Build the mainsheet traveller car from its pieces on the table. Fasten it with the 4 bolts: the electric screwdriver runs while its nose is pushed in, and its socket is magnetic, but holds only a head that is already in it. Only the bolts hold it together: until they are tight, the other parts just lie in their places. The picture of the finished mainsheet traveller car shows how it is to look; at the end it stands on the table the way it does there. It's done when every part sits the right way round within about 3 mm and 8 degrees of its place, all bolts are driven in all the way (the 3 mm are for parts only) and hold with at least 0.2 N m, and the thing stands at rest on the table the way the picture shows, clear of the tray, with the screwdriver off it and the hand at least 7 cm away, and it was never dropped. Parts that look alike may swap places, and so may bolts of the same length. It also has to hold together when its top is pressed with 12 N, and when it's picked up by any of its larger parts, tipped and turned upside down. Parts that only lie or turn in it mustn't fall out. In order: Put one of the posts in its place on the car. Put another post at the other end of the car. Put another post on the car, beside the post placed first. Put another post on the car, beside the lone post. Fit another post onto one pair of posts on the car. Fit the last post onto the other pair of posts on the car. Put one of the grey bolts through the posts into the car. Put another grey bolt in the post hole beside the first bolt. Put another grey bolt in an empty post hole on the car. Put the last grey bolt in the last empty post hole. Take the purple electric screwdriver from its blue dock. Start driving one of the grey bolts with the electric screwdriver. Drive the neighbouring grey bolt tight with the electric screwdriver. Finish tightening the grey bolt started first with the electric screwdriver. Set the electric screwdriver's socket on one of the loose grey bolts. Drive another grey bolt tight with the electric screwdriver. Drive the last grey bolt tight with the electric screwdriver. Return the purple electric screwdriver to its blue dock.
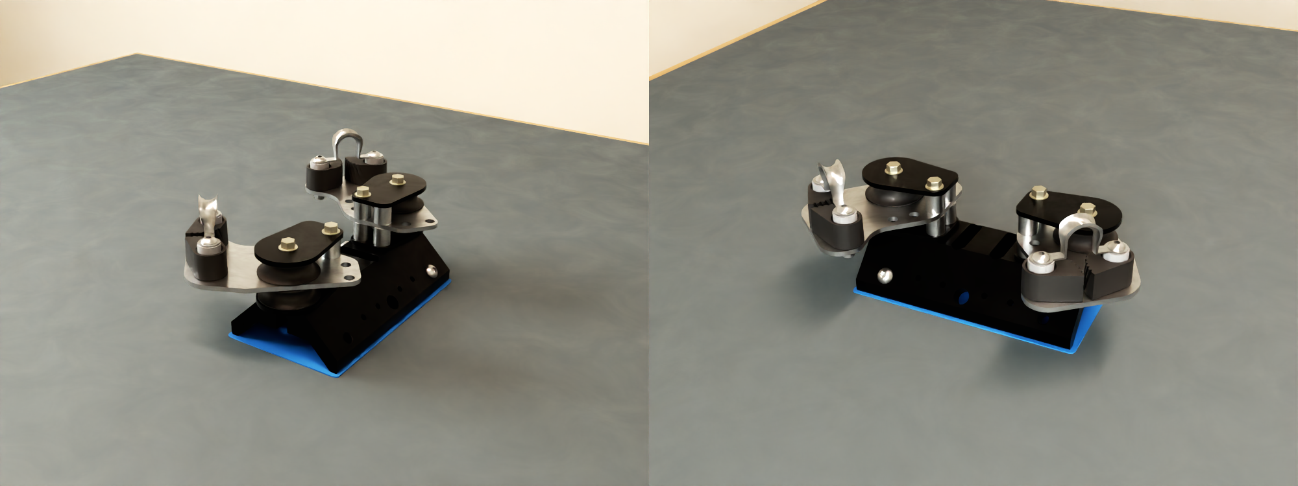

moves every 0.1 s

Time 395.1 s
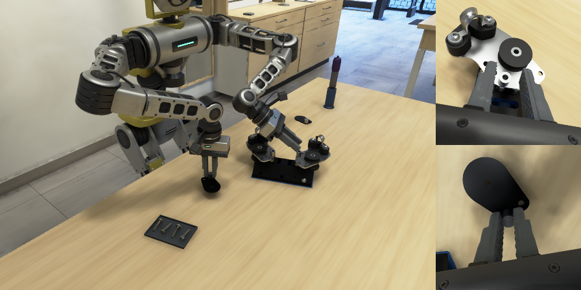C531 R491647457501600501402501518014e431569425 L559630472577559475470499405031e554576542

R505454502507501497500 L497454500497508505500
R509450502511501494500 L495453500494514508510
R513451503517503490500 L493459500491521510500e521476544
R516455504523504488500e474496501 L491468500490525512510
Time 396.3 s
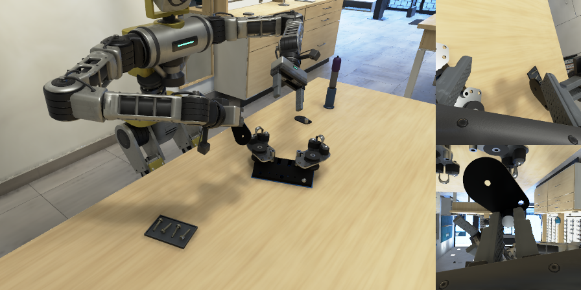C531 R512604461550545574413522545014e413573425 L547596474485551415421442479082e567566591

R514481502520504489500e501518501 L491487503492520510509e499534507
R515479502522503488500 L490486504491522510500
R516476501526503486500 L489484506490524511505
R517472500527504485500 L488482504490522511500
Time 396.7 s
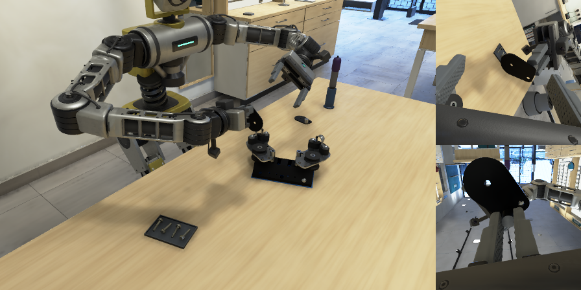C531 R518594461559507580420519557014e414582426 L543590476452534420430429512096e566580592

R515476500525504486500 L486488502492518509500
R515479501521504489500 L487494496495511506500
R515483506516503491500 L489500492498505502500
R514488510509501495500 L493502493
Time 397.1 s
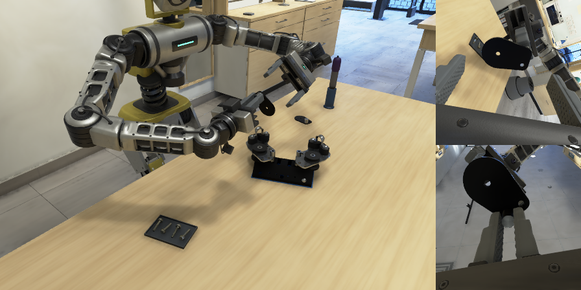C531 R525586463561476575426514565014e419591428 L538588474439526425438426526096e565586586

R511493511504500498500
R507496508
L499500500
hold
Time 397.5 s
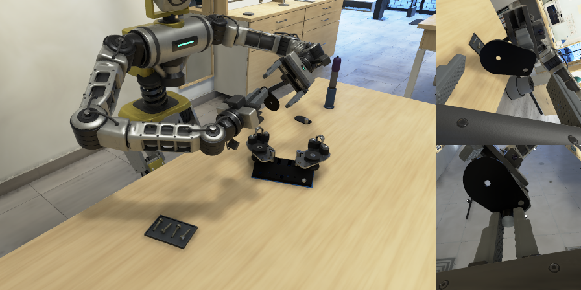C531 R527584465561474575426514565014e422593428 L538588474439526425438426526096e565586585

hold
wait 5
L499501498
L496502495500500501500
L491504491
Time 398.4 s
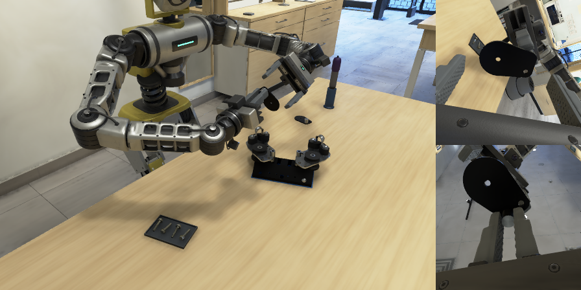C531 R527585465561475575426514565014e422593428 L537588473439526425438426526096e565586585

L488506488
L488506487500500501500
L490505489
L492504491
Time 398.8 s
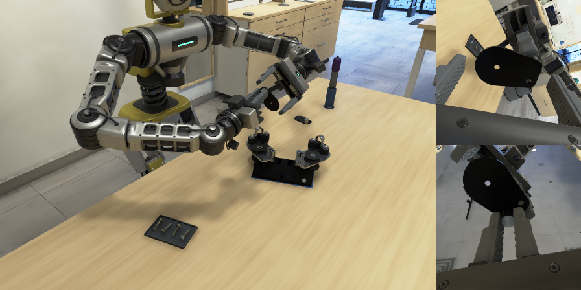C531 R527585465561475575426514565014e422593428 L532590468438525425439425525096e565588580

L495502493
L497501496
hold
L500500500
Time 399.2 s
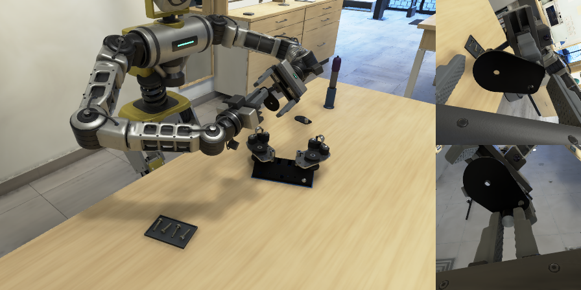C531 R527585465561475575426514565014e422593428 L531591466438525425439425525096e565588578

L500500500501500500460
L500500500501500500460
L500499500500500500460
L500500500500500500490
L500500500500500500490
L500500500500500500490
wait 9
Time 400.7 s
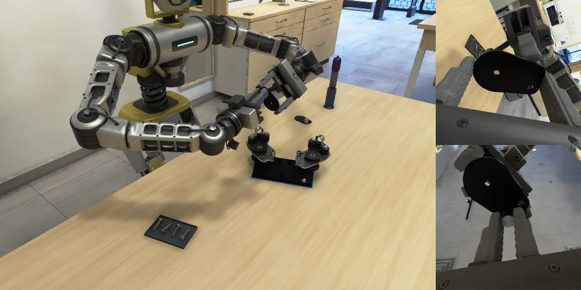C531 R527584465561475575426514565014e422593428 L531591466438526426439425525076e565588578

R500500500500500500515
R500500500500500500510
hold
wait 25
R498501498 L501500500500500499500
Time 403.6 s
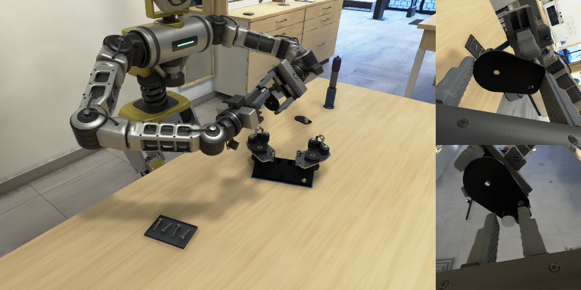C531 R527585465561475575426514565024e422593428 L531591466438526426439425525076e565588578

R496502495 L502502500502501497500
R490504487500500500505 L505505500504502494500
R482507479 L509508499507503491500
R475508471500500500532 L514512499510505487500
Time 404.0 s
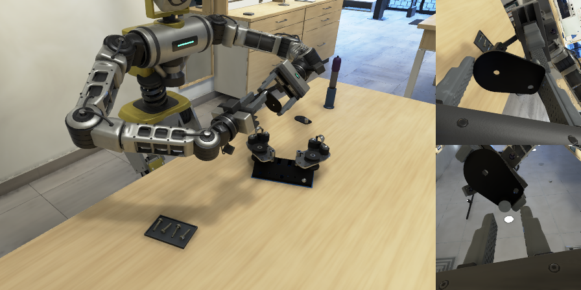C531 R523586460561475575426513565029e418592428 L533593466439535429434429522076e565584576

R471507466 L519516500513507482500
R472507465500500500533 L523519501515508479500
R474506468 L526521502517509477500
R481506477500500500506 L527521502518509476500
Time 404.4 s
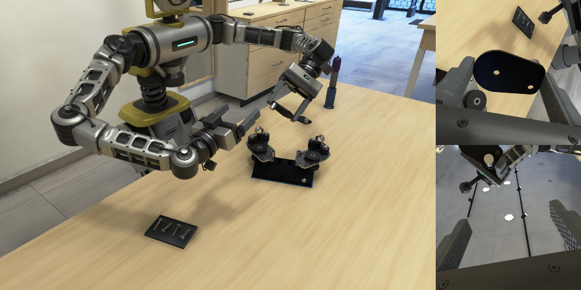C531 R511589446561475575426514566092e410590428 L542601466446565447418446518076e565574566

R490508488 L528521502518509475500
R496507496 L528521503518509475500
L529520502518509475500
L528521502518509476500
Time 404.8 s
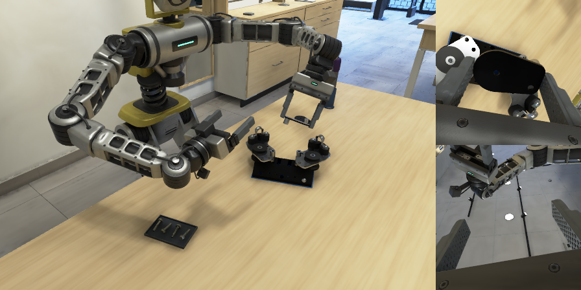C531 R508592442562475575426514566096e409591428 L555610467470592474405474519076e560564552

L525523502516508478500
L521525502513507482500
L516527501510505486500
L511528501506504491500
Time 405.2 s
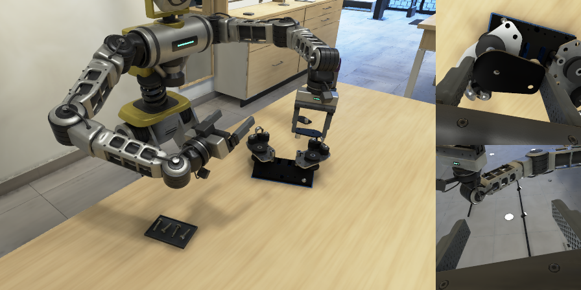C531 R508592442561475575426514566096e409591428 L564621468494600496403495526076e553564541

L507526500503502494500
R500500500 L504523500502501497500
L501521500
L500519500
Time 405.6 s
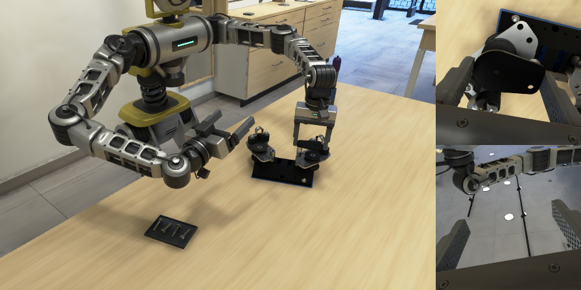C531 R508592442561475575426514566096e409591428 L566631468499600500404499528076e551568538

L500515499
L500510499
hold
hold
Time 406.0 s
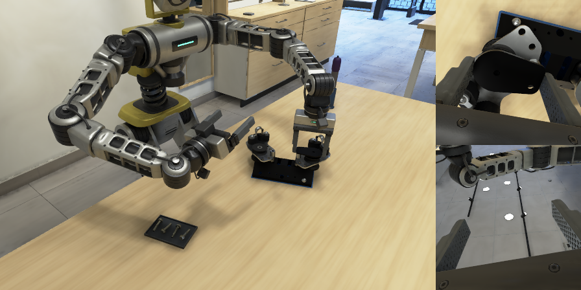C531 R508592442561475575426514566096e409591428 L566636468499600500404499528076e551571538

hold
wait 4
L500500500500500499500
hold
hold
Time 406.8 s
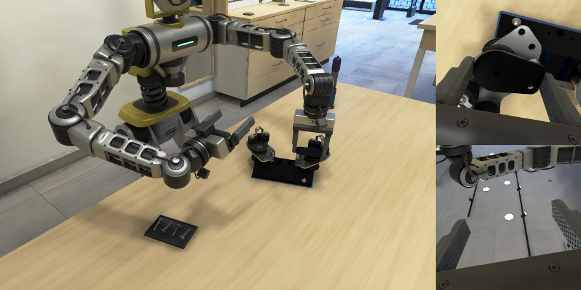C531 R508592442561475575426514566096e409591428 L566636468500600500404500528076e551571538

hold
L500502500
L500503500500500501500
L500504500
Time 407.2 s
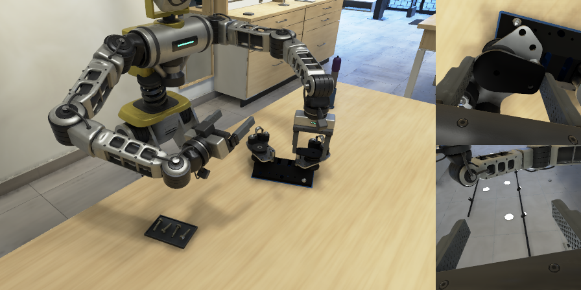C531 R508592442561475575426514566096e409591428 L566636468500600500404500528076e551571538

L500503500
L500503500
L500503500
hold
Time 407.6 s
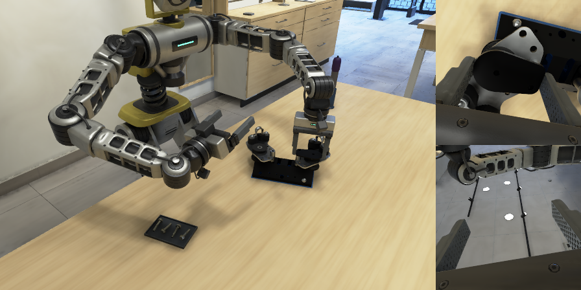C531 R508592442561475575426514566096e409591428 L566638468499600500404499528076e551572537

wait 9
L499501501
hold
hold
hold
hold
hold
hold
hold
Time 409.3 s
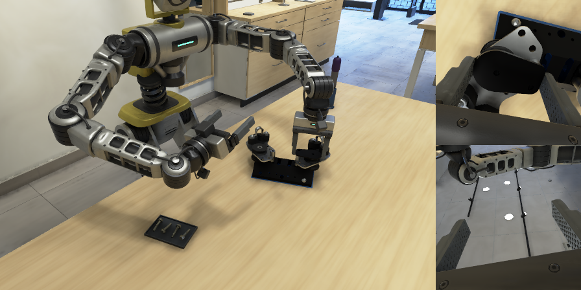C531 R508592442561475575426514566096e409591428 L566638468499600500404499528076e551572538

L500501501500500500514
L500501501500500500510
hold
hold
L500499499
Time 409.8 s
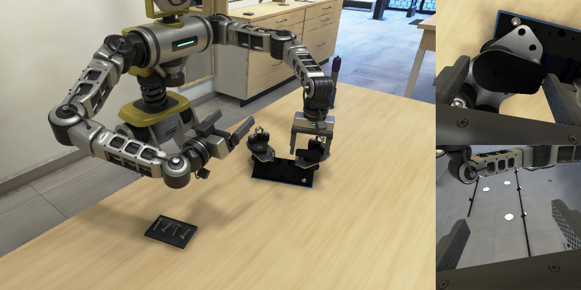C531 R508592442561475575426514566096e409591428 L566638468499600500404499528086e551572538

hold
hold
hold
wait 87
L500498500
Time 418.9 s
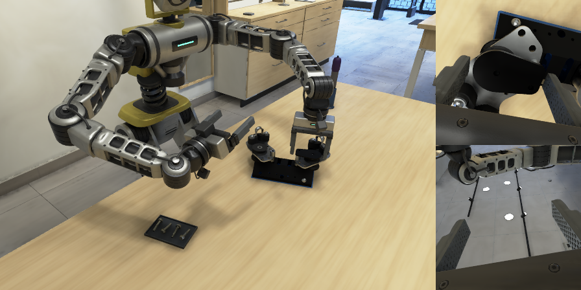C531 R508592442561475575426514566096e409591428 L566638468499600500404499528086e551572538

L500493500
L500483501
L501470504500501500500
L503463511500502500493
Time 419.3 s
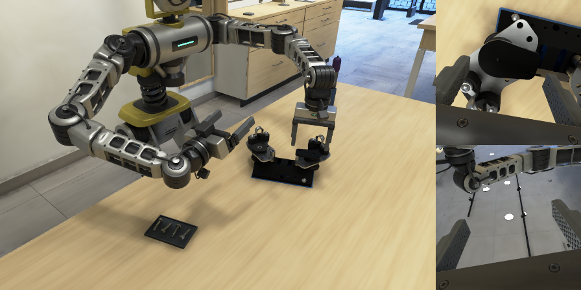C531 R508592442561475575426514566096e409591428 L566628469499600500404500529086e552568539

L505464525500504500500
L508473538500507500486
L510488546500509500500
L511500550501509500493
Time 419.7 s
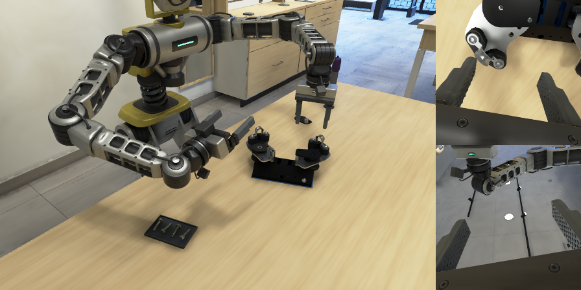C531 R508592442561475575426514566096e409591428 L569619486500600499408500539065e561561555

L512504552501509500500
L513506553500509500492e512498552
Re501497498 L512507554500510501500
L511507553501510501493
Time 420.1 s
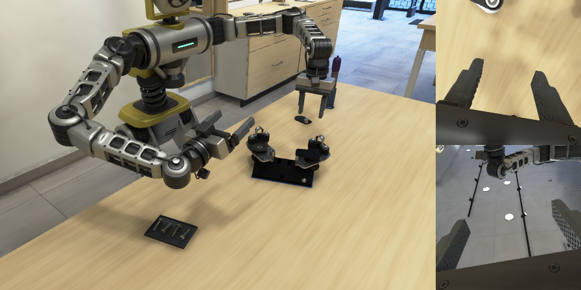C531 R508592442561475575426513566096e409591428 L574622508500600499414500551050e566560577

L512505551501509500500
L511506551501509500492
L512504550500509500500
L512505551500509500493
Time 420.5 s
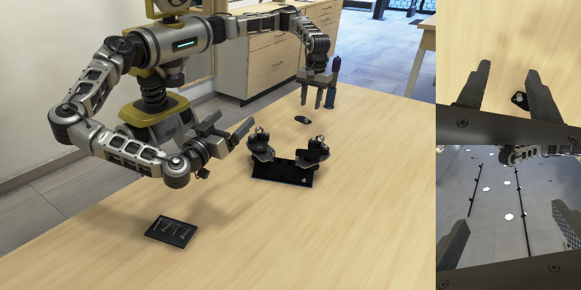C531 R508592442561475575426514566096e409590428 L579624530500600499422501562035e566562598

L512505551501509500500
L511508550501509500493
L511514547501509501500
L511522542500508501497
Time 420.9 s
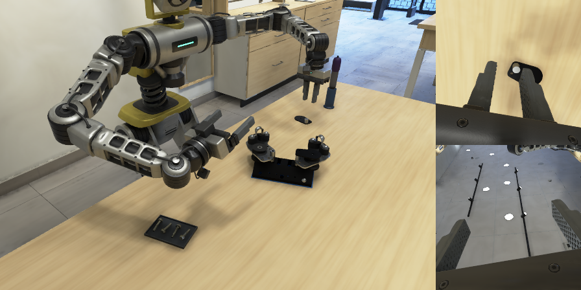C531 R508592442561475575426514566096e409590428 L584629551500600500431500572025e560566617

L509530534500506500500
L506536525501504499500
L502538515501503500500
L501535508
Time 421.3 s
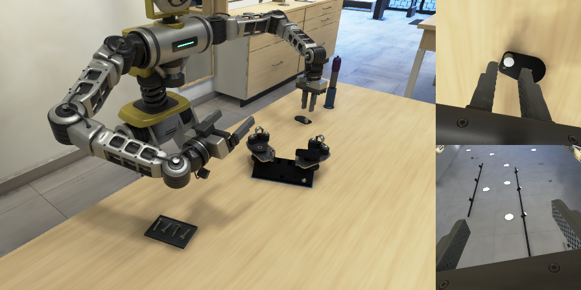C531 R508592442561475575426514566096e409590428 L586644560500600500435500576025e556570623

L501525504
L500515501500500500503
hold
L500501500500500499496
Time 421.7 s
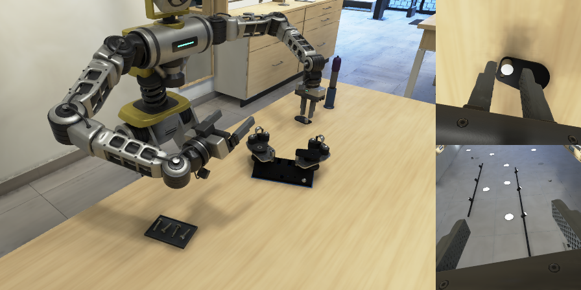C531 R508592442561475575426514566096e409590428 L586649561500600500435500576028e557572623

hold
L500500500
hold
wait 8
L501502501
